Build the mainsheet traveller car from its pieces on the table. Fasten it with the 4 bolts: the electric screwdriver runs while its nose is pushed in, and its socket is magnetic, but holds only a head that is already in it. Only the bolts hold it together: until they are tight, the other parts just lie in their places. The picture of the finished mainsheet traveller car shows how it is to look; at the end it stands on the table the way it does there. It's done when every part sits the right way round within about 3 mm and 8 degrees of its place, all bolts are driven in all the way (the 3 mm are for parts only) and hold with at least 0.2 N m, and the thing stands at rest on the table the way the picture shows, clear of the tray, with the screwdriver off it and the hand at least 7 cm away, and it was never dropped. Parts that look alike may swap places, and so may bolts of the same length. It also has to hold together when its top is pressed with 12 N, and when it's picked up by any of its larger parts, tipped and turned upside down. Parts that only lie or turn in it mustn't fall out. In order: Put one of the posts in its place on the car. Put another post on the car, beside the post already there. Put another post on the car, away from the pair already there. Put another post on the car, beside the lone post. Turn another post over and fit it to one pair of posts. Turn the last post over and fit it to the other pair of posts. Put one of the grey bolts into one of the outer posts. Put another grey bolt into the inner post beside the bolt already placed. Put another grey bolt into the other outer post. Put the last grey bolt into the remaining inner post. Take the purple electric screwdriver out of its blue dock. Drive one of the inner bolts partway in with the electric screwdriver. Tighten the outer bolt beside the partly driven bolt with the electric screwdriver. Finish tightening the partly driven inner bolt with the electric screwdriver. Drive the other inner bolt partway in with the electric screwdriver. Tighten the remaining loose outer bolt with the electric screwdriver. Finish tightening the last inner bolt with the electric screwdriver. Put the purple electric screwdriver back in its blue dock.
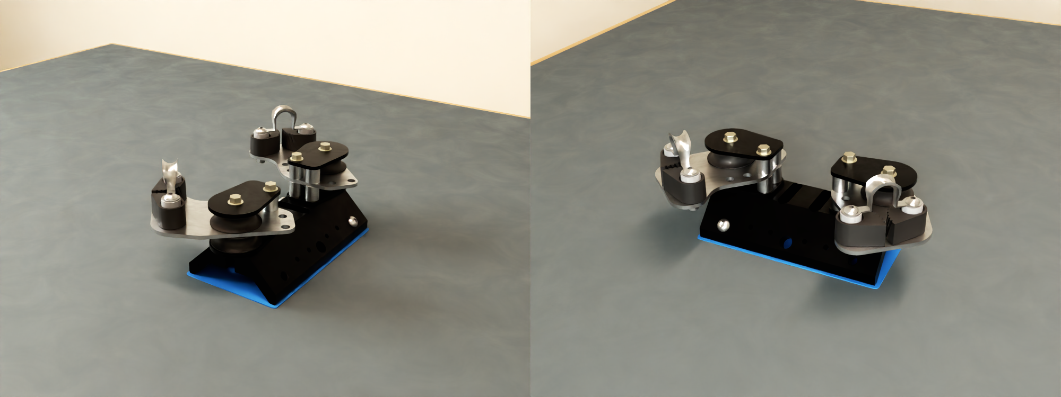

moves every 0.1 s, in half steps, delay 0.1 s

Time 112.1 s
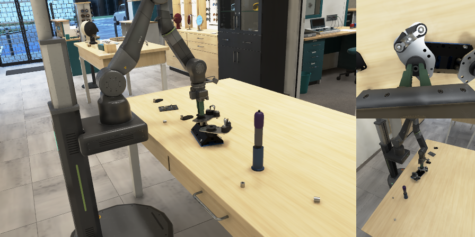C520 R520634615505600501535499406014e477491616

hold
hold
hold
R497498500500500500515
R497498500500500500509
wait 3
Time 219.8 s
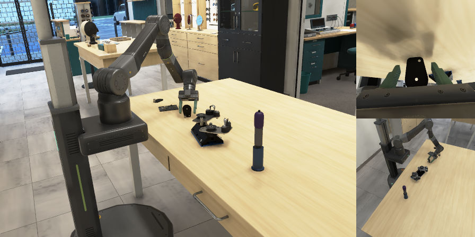C520 R503649666487573432598500480070e471530673

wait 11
R499498498500500500460
R499498498500500500460
R499498498500500500460
R500498497500500500460
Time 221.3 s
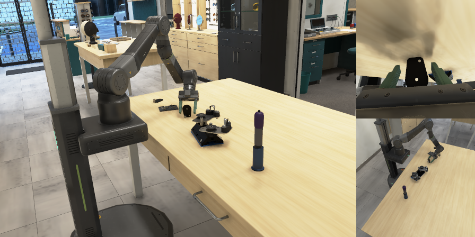C520 R503649666487572432598500480057e471530673

R500498497501500502460
R499498498502500499490
R499498498502500499490
R499500498500500500490
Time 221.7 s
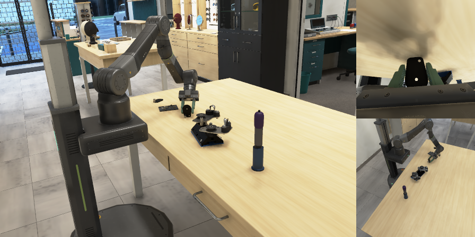C520 R503649666487573432598499480046e471529673

hold
hold
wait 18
R499498496
R500490497
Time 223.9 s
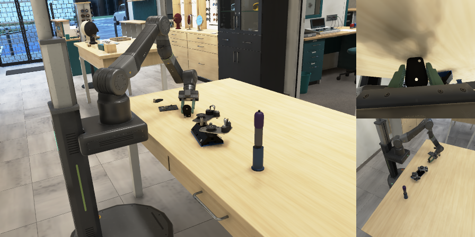C520 R503649666486572432598500480046e471530673

R500478497
R502460493506498501500
R504446486513498500500
R511438468521496501500
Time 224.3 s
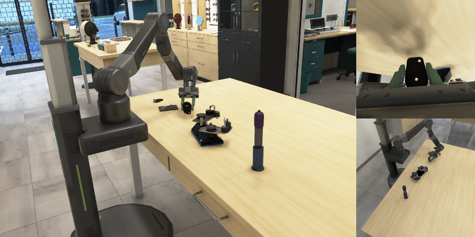C520 R503643665487574434598500481046e470525671

R516438449528492500500
R517442435536492500500
R518448427536492500500
R520456423536492500500
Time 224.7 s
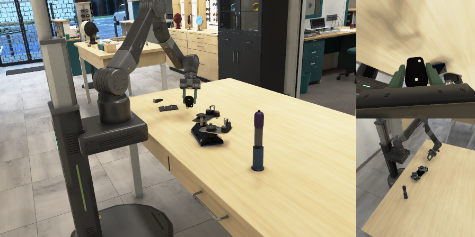C520 R507629652490589456599505488046e468502649

R520464420536492500500
R521470417536492500500
R524474414536490500500
R525480413536490500500
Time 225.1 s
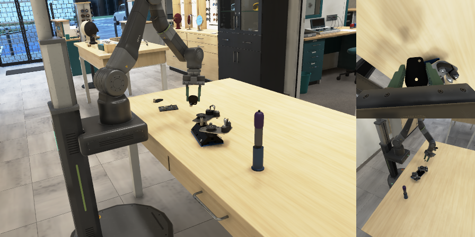C520 R513622634492598482600508496046e467489627

R524484414536492500500
R522488416536492500500
R522490416536492500500
R522494416536492500500
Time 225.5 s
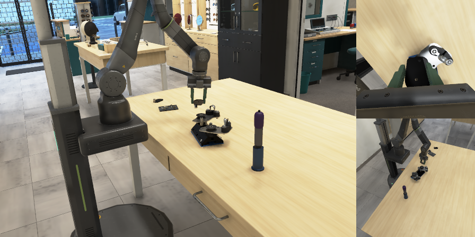C520 R517620617492599506600508503046e469486613

R522498416536490500500
R521502417534490498500
R520504420534490501500
R520508425534490501500
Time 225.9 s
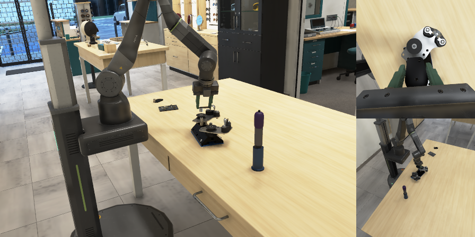C520 R522620599491594532599506512046e475487596

R516514431536492500500
R511520440533492499500
R508526453530492499500
R503530469523496500500
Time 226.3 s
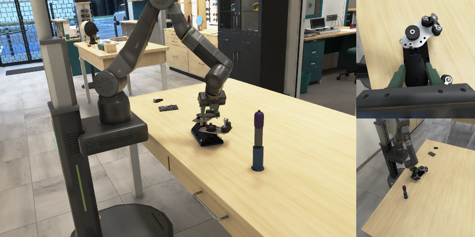C520 R526624584487583555598502519046e486496579

R500530484513498500500
R496526495504498499500
R497522500
R497514500500500500500
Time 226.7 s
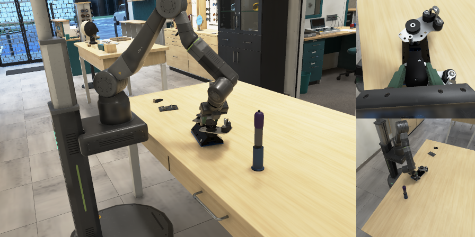C520 R527630581486577562598500521046e493504571

hold
hold
R498498501
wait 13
R497500503
R498502504
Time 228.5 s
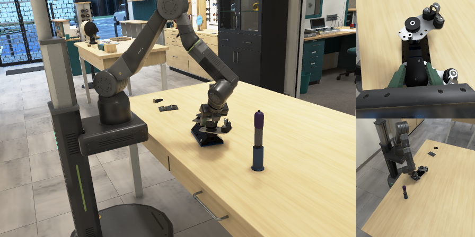C520 R527632581486577562598500521046e495505570

R498504504
R497504503
hold
R497500500
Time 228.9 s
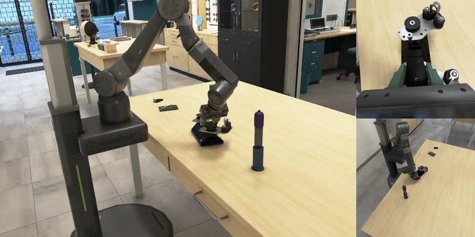C520 R527633582486577562598500521046e495506570

hold
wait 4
R497498500500500500515
R497498500500500500512
hold
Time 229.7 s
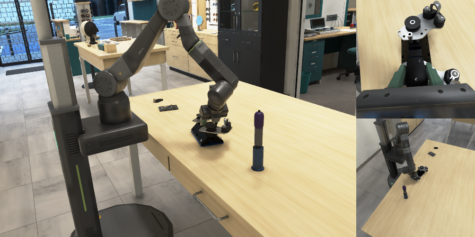C520 R527633581486577562598500521050e495506570

hold
hold
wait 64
R498498501
R498490501
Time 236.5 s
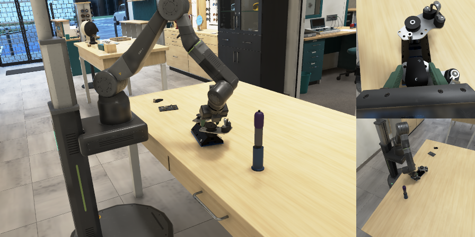C520 R527633581486577562598500521058e495506570

R498478501
R495470509499494498500
R491468520500484497500
R483470542500476497500
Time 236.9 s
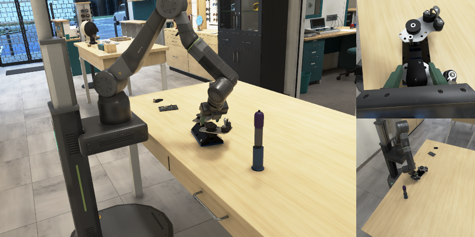C520 R526629582485578561597500523058e493503572

R475476558499468496500
R468480572499464496500
R465484582499464496500
R463486588499462496500
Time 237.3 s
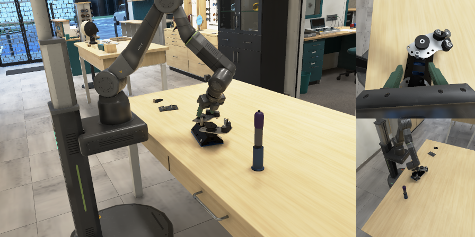C520 R521623596472578556588497548058e490498585

R461488592499462496500
R461490595499464496500
R461492595499466496508
R460496594502466496500
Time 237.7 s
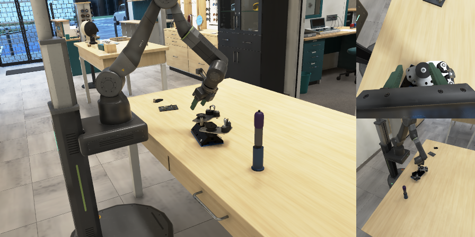C520 R513621617461580545571495571058e486495601

R460498594502466496500
R463500594499466496500
R464502596499468496500
R464502596500468497500
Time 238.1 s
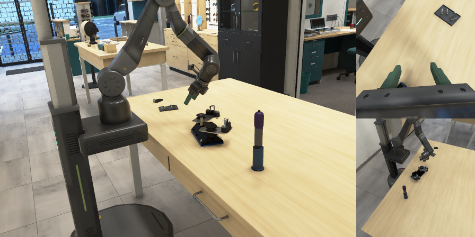C520 R504621638453582533550494587066e481494617

R461500595500468497500
R460502594501468494500
R457504591501468494500
R459504592500468497500
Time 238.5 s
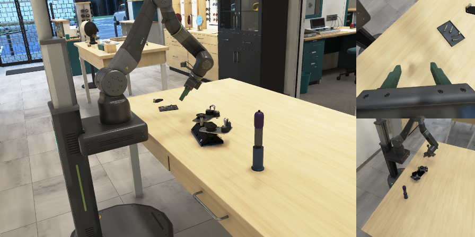C520 R496622659449583520526493596066e475496632

R460504594500468497500
R461504592502470496500
R459504589502470496500
R462508590499468496500
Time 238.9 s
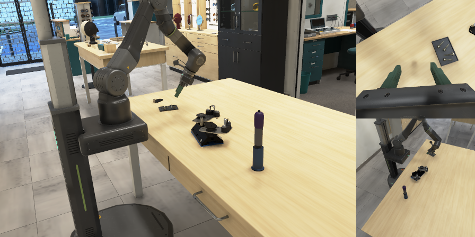C520 R488623677448585509505493600066e470499643

R463510591499468496500
R463510591500468497500
R462510590502468496500
R460512588502468496500
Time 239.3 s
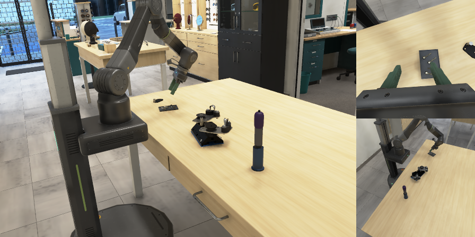C520 R479626700450586493476494597066e461507661

R460514588500468497500
R462516590499468496500
R462516590501466494500
R462516590502466496500
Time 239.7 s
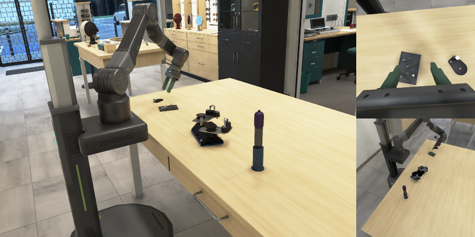C520 R470629720456588481452496588066e453519675

R462518590500466497500
R464524586499464496500
R465530582501464494500
R468534572502466496500
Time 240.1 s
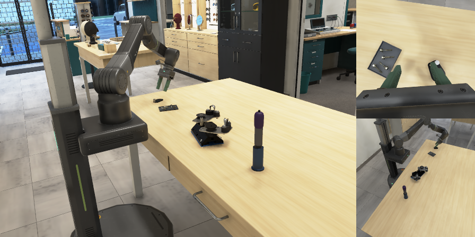C520 R462634740466589469430498571066e445536688

R473538560500468497500
R481542541500472497500
R489542524500480497500
R495532509502490499500
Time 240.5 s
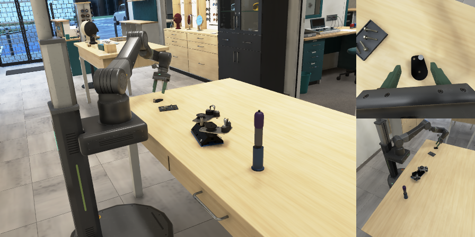C520 R457642752475589463417500555066e440550695

R498524501
R499512498
hold
hold
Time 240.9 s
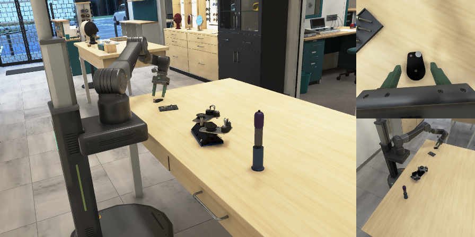C520 R456648753477590462414500551066e439556696

hold
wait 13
R499500496
R501506494
R501512494
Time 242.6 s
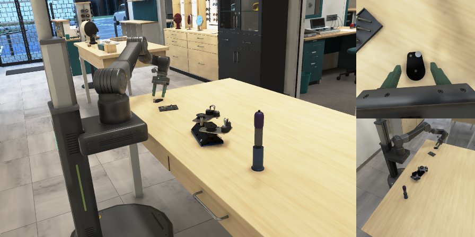C520 R456648753477590462414500551066e439556696

R501518494
R500518497
R500518497
R499514498
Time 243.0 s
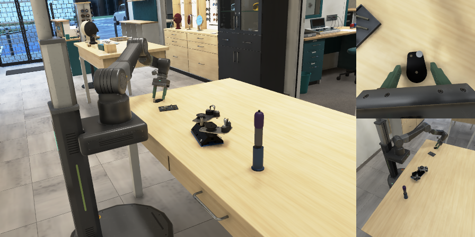C520 R457652753477590462414500551066e439558697

hold
R497500497
R497500497500498500460
R497500497500498500460
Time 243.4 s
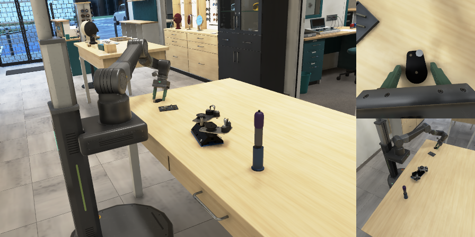C520 R457654753477590462414500551066e439559697

R499500496500500500460
hold
R497500497500500500460
R497500497500500500490
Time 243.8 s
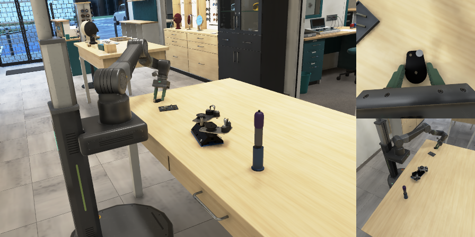C520 R457654753478590462414500551050e439559697

R497500497500500500490
R497500497500500500490
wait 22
R499496498
R499488498
R499476498502502496500
R499470496508504491500
R500472497513504484500
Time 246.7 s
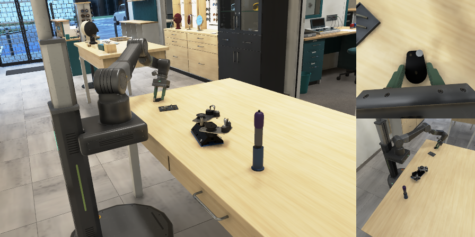C520 R457651753479591464415501552050e438554696

R502476499517508479500
R500480500518510475500
R500482497522510473500
R500486497522510473500
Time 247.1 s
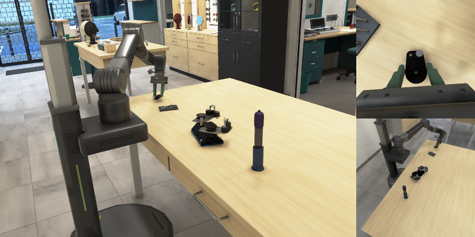C520 R457647753493597477419508558050e433538691

R500486497522510473500
R502488499522510473500
R499488498522510473500
R500490497522510473500
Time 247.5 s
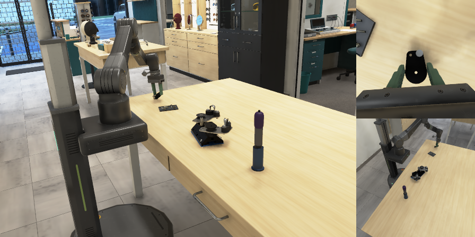C520 R457644753512599493426514566050e427528687

R500490497522510473500
R500492497522510473500
R499492498522510473500
R500494497522510473500
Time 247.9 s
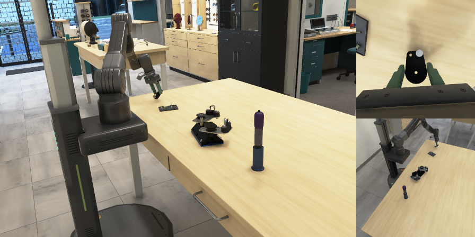C520 R457643753530595506433517573050e423524685

R502494499522510473500
R500494500522510473500
R500494497523510474500
R500496497523510474500
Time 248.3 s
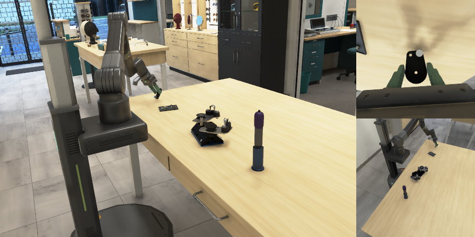C520 R458642753550585517443517580050e419523684

R502496499522510473500
R500496500522510473500
R502496499523510474500
R500496497522510473500
